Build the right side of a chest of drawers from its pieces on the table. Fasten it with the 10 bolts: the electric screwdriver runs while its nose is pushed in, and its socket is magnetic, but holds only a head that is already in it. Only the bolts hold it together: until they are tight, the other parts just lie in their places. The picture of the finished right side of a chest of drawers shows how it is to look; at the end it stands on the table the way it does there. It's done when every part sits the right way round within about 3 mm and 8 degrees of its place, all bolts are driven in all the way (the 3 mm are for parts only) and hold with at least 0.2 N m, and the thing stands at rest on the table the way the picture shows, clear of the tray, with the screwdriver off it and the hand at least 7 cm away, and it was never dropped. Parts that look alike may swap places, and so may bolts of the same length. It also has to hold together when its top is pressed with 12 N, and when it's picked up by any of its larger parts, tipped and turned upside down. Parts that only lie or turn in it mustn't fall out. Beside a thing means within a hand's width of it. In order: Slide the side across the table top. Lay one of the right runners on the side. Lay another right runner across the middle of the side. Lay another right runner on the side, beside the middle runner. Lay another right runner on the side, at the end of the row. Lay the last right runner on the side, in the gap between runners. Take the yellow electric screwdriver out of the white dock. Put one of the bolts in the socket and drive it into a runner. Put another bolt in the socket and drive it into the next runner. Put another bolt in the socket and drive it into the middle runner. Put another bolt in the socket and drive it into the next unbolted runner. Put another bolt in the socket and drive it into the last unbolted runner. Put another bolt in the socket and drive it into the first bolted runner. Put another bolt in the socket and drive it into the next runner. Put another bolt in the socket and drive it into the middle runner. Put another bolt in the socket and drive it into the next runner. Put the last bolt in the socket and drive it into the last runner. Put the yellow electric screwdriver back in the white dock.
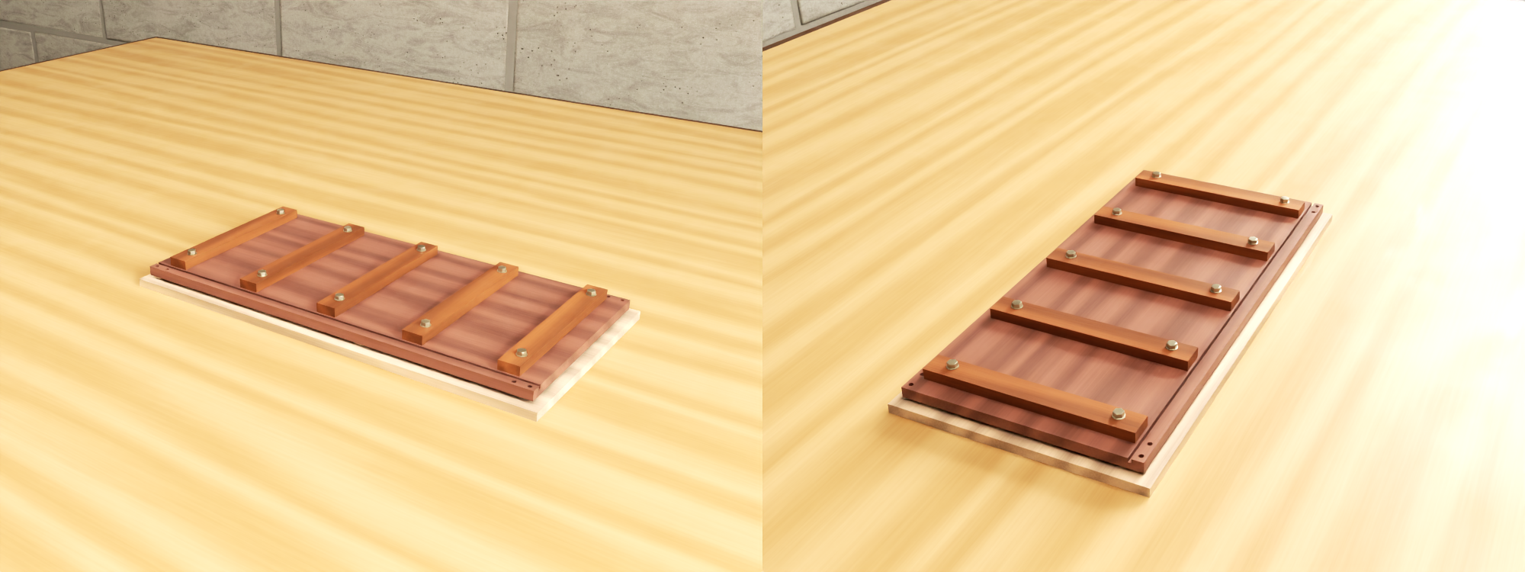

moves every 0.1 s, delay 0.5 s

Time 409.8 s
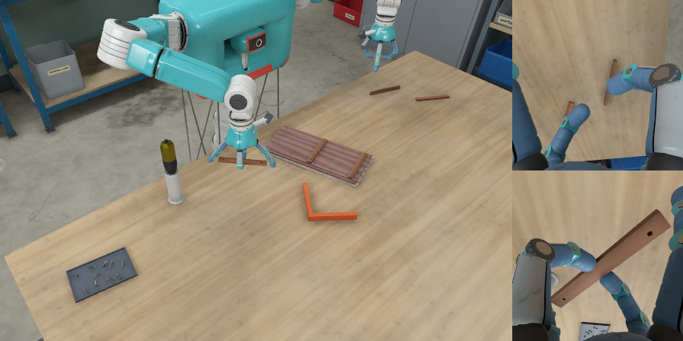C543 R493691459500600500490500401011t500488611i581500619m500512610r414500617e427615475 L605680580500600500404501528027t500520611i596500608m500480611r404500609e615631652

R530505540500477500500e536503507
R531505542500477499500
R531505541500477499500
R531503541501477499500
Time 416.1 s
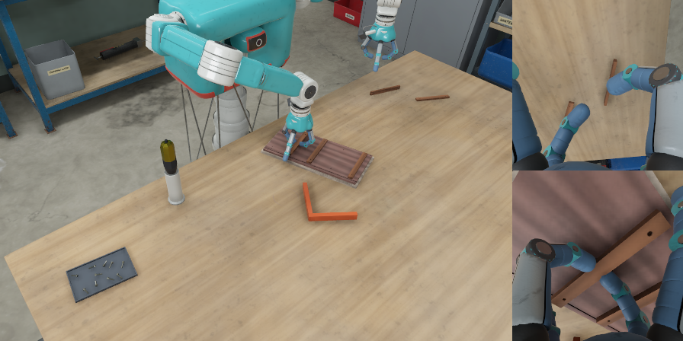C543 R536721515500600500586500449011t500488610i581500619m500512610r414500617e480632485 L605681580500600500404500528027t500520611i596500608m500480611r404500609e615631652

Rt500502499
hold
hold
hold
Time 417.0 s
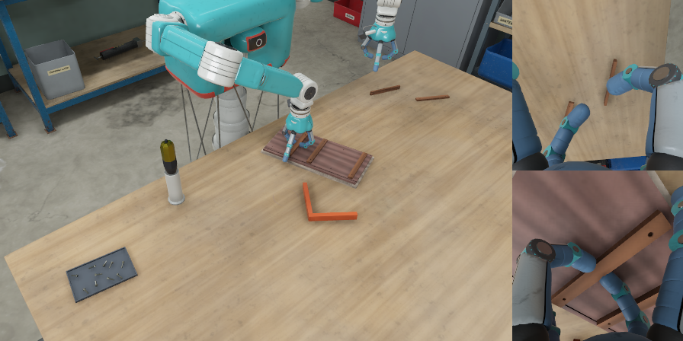C543 R536722515500600500586500449009t500489610i581500619m500511610r414500617e480632485 L605681580500600500404500528027t500520611i596500608m500480611r404500609e615631652

hold
hold
Rt500502499
hold
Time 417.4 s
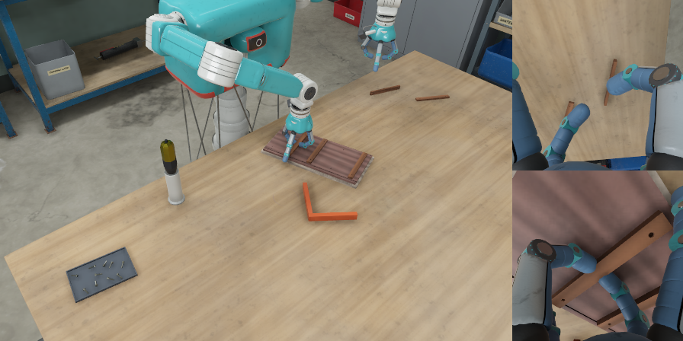C543 R536722515500600500586500449008t500489610i581500619m500511610r414500617e480632485 L605681580500600500404500528027t500520611i596500608m500480611r404500609e615631652

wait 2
Rt500501500m500499500r499500500
Rt500499500m500501500
Rt500498500m500502500
Rt500497500m500503500
Rt500496500m500504500r501500501
Rt500493501i505500497m500507501r497500498
Rt500493501i509500494m500508501r494500495
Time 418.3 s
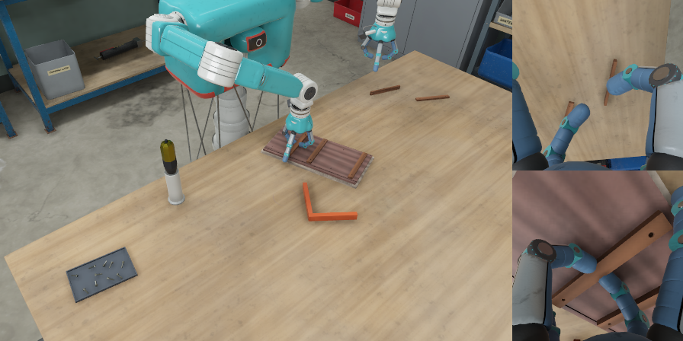C543 R536722515500600500586500449008t500490610i581500619m500511610r414500617e480632485 L605681580500600500404500528027t500520611i596500608m500480611r404500609e615631652

Rt500494501i510500493
Rt500496502i509500494m500505502r497500497
Rt500497502
Ri504500497m500503502r496500497
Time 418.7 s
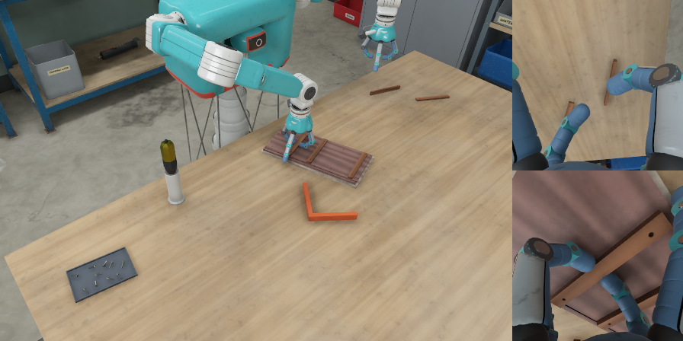C543 R536722515500600500586500449013t500487610i581500619m500513610r413500616e480632485 L605681580500600500404500528027t500520611i596500608m500480611r404500609e615631652

Ri503500497
Rr497500497
Ri502500498r497500497
Rt500501500i501500500m500498500r496500496
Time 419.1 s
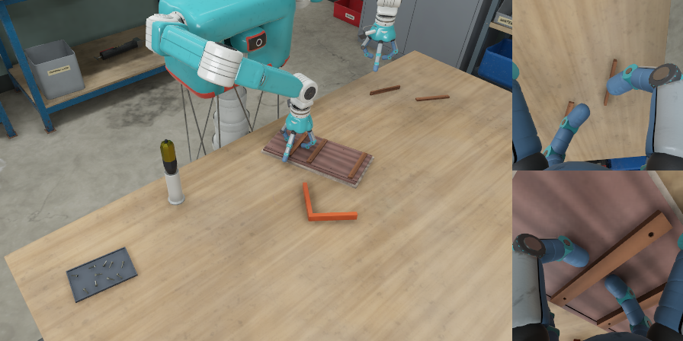C543 R536722515500600500586500449026t500480610i590500613m500520610r411500615e480632485 L605681580500600500404501528027t500520611i596500608m500480611r404500609e615631652

Rt500503499i498500502m500495498r501500500
Ri495500504r504500503
Rt500503499i495500504m500496498
Rt500498501i502500498m500503501r497500498
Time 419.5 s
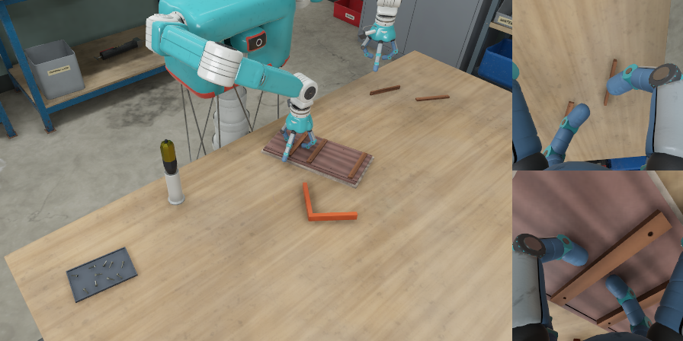C543 R536722515500600500586500449028t500480611i595500609m500520611r409500613e480632485 L605681580500600500404501528027t500520611i596500608m500480611r404500609e615631652

Rt500497502i504500497r495500496
Rm500503502r494500496
Rt500497502
Rm500501501
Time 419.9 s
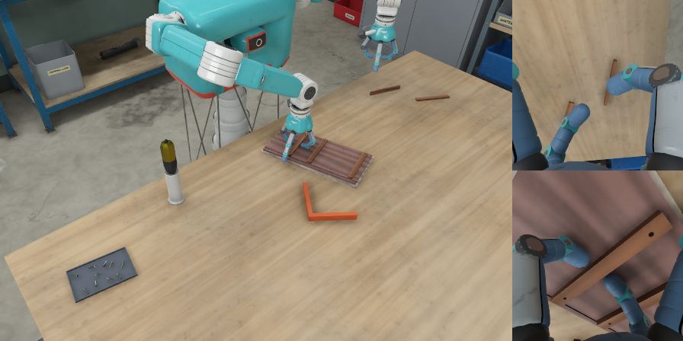C543 R536722515500600500586500449022t500482610i594500610m500517610r408500612e480632485 L605681580500600500404500528027t500520611i596500608m500480611r404500609e615631652

Rt500497502m500502501
hold
Rm500502501
Rt500498502
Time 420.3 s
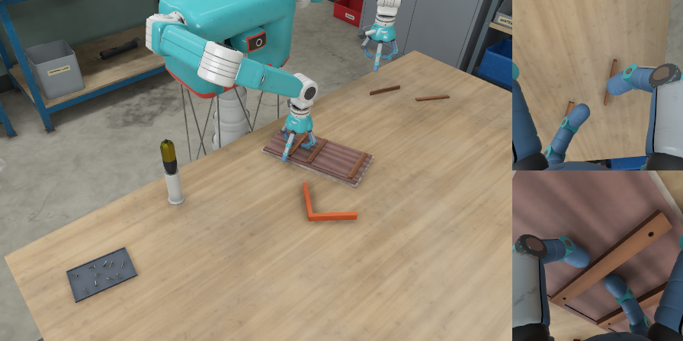C543 R536722515500600500586500449024t500481610i596500609m500519610r406500610e480632485 L605681580500600500404501528027t500520611i596500608m500480611r404500609e615631652

hold
Rm500501501
Rt500498502
hold
Rm500501501
hold
hold
hold
hold
hold
hold
hold
Rm500501502
hold
hold
Rm500501501
Rt500499501
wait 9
Rm500501500
Rt500499500
hold
Rt500499500
Rt500500501
Rm500501501
hold
hold
L500499501500499500500t500501500m500499500
R500497501 L501501502500496500500
R500493500 L503503503500492500500
R500485500 L505505505500485500500
R500476500t500500499m500499500 L508507507500478500500
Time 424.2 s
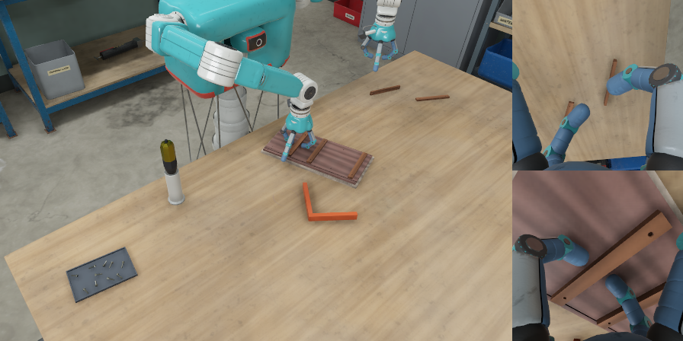C543 R536722515500600500586500449026t500480611i596500609m500520611r404500608e480632485 L605680580500600500404501528027t500520611i596500608m500480611r404500609e615631652

R499466501 L510510509500472500500
R496461500500502500500 L512512509500469500500
R490461494500505500500e483474497 L513513510500467500500
R483465488500508500500 L512512510500467500500
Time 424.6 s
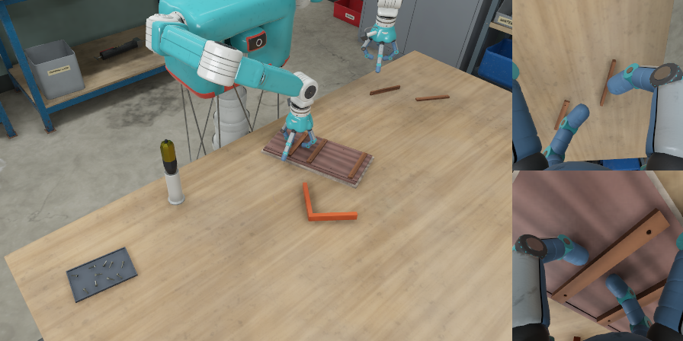C543 R536720515500600500586500449027t500480612i596500609m500521612r404500608e480632485 L606682581500600500402500520029t500521611i596500608m500479611r404500609e615631653

R475470482500511501500 L512511510500468500500
R469475478500514500500 L513510509500468499500
R466479476500516500500 L512512509500467499500
R465480475500516501500e457485491 L512512509500467500500
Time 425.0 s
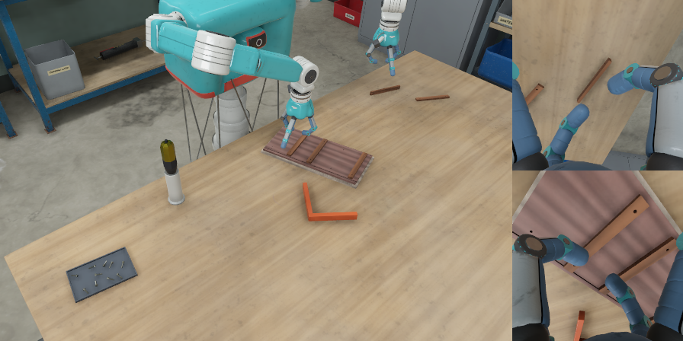C543 R535707514500600500585500447026t500480611i596500609m500520612r404500608e476624484 L611687584500600500403500478029t500521611i596500608m500479611r404500609e614632657

R464479474500516501500 L512512510500468500500
R463479474500517500500 L512513510500468500500e498499506
R464479475500517500500 L513513510500467500500
R465479476500516500500 L513512509500467499500
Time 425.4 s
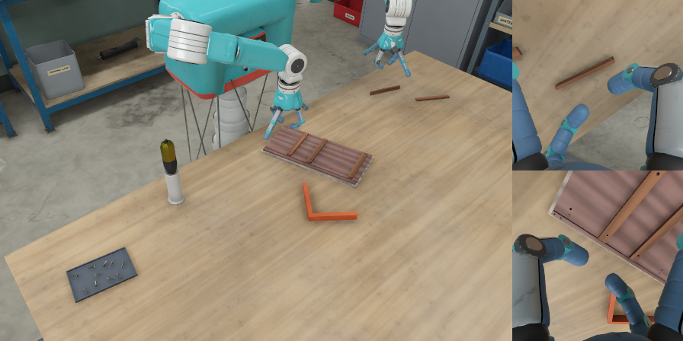C543 R523695506501600500574499433026t500480611i596500609m500520612r404500608e463615480 L616693588500600500424500435029t500521611i596500608m500479611r404500609e613634660

R465479476500516501500 L513513510500468500500
R464478475500516501500 L512513511500468500500
R464478474500516500500e458496508 L511514510500469500500
R466478475500516500500 L510514509500473499500
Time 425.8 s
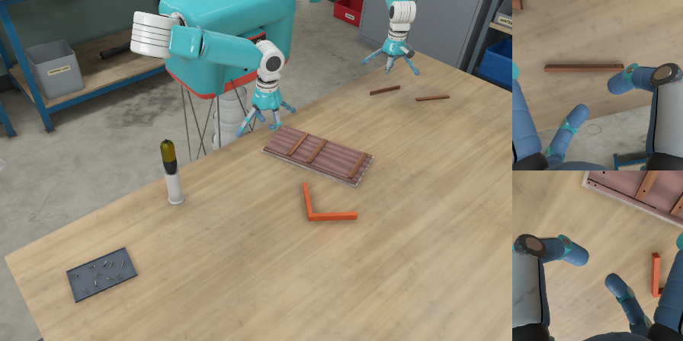C543 R508687494501600500555500417026t500480611i596500609m500520612r404500608e444610477 L622699592500600500464500407029t500521611i596500608m500479611r404500609e612634663

R469480477500515500500 L508514506500480499500
R473484481500512501500 L506513504500486500500
R481489487500508501500 L502510502500493500500
R489493493500505500500 L500506502
